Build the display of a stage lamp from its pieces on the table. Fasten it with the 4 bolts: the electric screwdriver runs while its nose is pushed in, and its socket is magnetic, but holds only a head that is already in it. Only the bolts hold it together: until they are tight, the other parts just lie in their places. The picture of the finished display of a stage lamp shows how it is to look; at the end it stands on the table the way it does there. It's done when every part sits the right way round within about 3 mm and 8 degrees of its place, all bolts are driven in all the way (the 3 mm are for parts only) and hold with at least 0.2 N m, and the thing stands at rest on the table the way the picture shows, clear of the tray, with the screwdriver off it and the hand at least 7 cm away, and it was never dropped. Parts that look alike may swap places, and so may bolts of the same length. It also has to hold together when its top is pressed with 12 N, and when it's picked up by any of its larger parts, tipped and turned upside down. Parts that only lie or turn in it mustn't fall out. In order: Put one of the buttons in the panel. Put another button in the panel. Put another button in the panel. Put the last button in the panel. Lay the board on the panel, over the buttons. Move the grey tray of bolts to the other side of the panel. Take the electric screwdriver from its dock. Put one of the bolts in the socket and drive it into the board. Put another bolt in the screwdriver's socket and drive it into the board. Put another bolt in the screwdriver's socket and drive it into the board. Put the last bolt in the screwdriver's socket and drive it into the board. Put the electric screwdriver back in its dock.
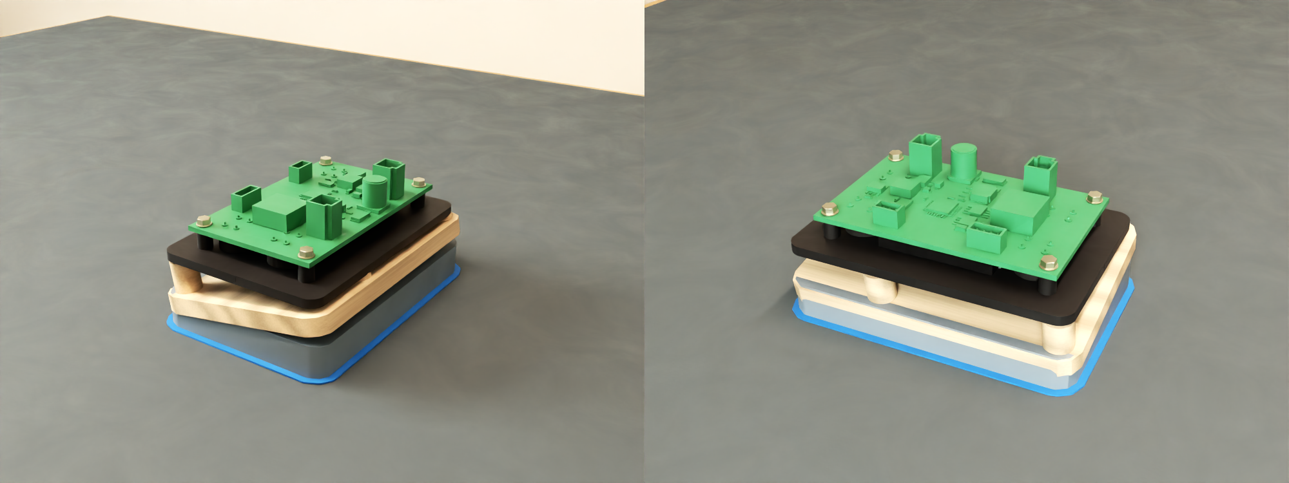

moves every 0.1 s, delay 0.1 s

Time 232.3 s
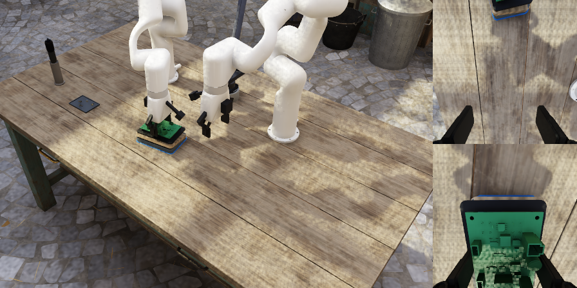C540 R446759580499600499453499412084e436637666 L499723535500600500563500578089e580634598

hold
hold
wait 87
R501501501
hold
hold
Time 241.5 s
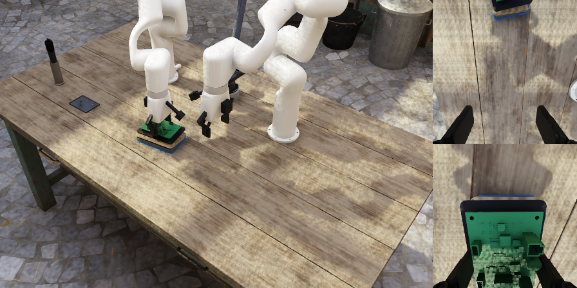C540 R446759580499600499453499412084e436637666 L499723535500600500563500578089e580634598

hold
hold
hold
hold
hold
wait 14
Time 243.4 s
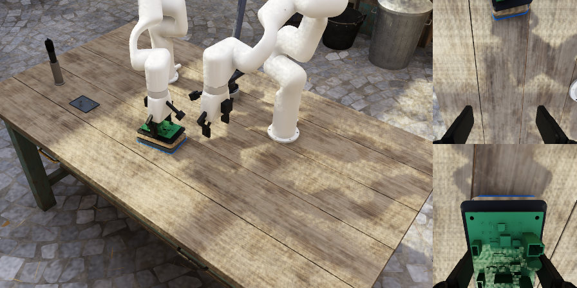C540 R446759581499600499453498412084e436637666 L499723535500600500563500578089e580634598

hold
hold
hold
hold
hold
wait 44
